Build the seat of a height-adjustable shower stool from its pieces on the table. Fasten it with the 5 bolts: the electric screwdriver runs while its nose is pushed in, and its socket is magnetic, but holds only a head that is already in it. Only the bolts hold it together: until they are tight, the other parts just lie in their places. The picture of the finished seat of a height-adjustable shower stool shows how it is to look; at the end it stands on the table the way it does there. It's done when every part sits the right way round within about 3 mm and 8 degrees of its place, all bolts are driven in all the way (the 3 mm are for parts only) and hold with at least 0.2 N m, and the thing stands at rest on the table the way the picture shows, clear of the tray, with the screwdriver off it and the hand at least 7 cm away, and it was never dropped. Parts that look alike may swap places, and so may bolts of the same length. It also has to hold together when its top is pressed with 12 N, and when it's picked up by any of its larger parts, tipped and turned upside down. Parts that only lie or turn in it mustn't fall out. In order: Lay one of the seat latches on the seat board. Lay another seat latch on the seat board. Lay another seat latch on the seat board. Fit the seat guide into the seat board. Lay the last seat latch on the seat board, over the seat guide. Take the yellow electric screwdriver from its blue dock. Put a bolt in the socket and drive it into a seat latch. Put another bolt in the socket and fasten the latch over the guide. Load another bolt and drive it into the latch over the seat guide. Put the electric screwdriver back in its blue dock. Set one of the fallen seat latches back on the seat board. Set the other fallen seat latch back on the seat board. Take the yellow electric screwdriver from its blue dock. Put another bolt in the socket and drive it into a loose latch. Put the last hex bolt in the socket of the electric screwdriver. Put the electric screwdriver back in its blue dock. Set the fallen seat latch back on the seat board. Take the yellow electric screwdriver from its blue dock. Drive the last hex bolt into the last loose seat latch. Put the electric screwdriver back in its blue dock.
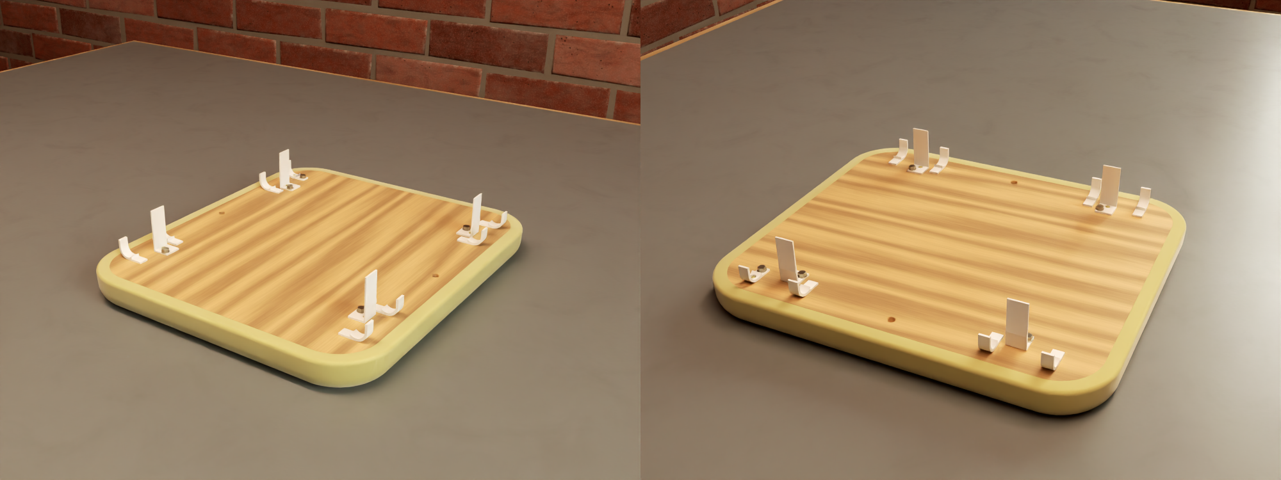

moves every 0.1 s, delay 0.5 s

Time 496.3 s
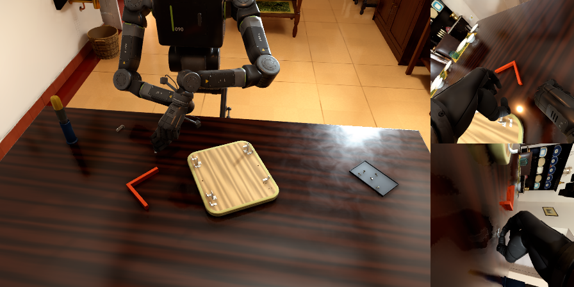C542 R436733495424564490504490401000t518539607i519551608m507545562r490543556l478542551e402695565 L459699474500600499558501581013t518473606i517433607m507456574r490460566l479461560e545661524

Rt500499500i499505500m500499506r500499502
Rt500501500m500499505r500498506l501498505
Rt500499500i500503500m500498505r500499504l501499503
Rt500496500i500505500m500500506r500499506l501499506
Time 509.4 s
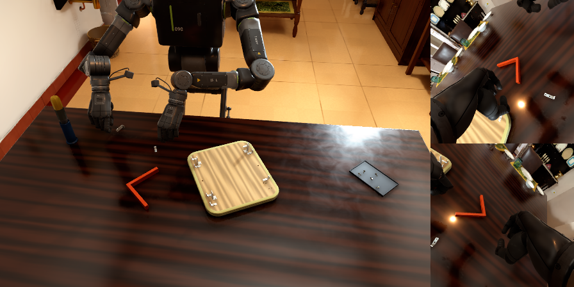C542 R405692479495600499506499400005t518532606i518562608m506543574r490540566l479539560e369677565 L455704480500600495536505593005t518468604i518438605m507456572r490460564l479461557e540667526

L492513515497482500500
L493512514497482500500e473509509
L494511514497482500500
L493512515497481500500t500499500
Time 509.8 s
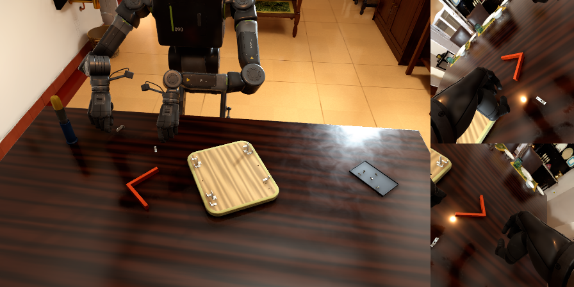C542 R405692479495600499506499400005t518532606i518562608m506543574r490540566l479539560e369677565 L452710486501600491510509599009t518470606i518435607m507456573r490460565l479461559e532673529

L492512515497481500500t500500499e471505509
L493512515497483500500t500497499i500503499m500500499e473499505
L494510513497484500500t500499500i500501500m499500500e476496504
L496508510498487500500
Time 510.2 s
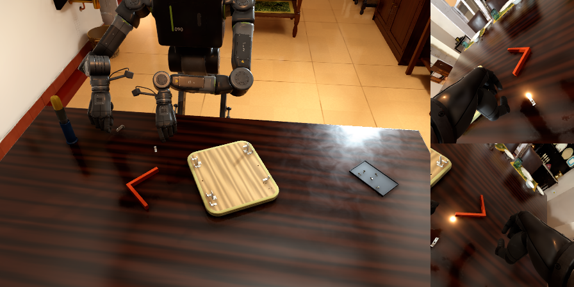C542 R405692479495600499506499400005t518532606i518562608m506543574r490540566l479539560e369677565 L449715492504599487484514598008t518470607i518436608m507457574r490460566l479461559e522678533

L497505507499491500500e486497503
L499503505499495500500
hold
hold
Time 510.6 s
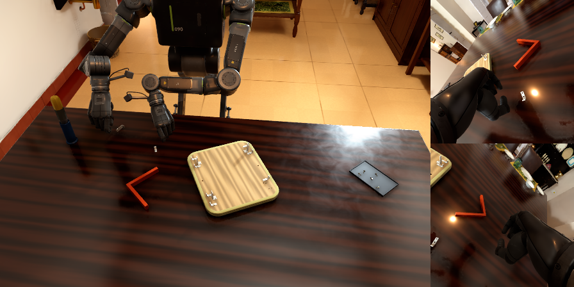C542 R405692479495600499506499400005t518532606i518562608m506543574r490540566l479539560e369677565 L445721498507598484459518589007t518469606i518437608m507457574r490460566l479461559e511680536

hold
hold
hold
hold
